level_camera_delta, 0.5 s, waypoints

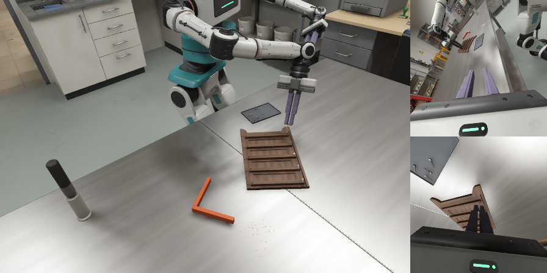R 267 635 822, -20 88 -43, 89 -3 -46, 6. L 470 579 1331, -42 41 -81, -53 61 59, 27. Base. Camera 703, -5 64 77, 100 8 0

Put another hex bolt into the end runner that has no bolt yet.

R502520498495500502494 L500500500
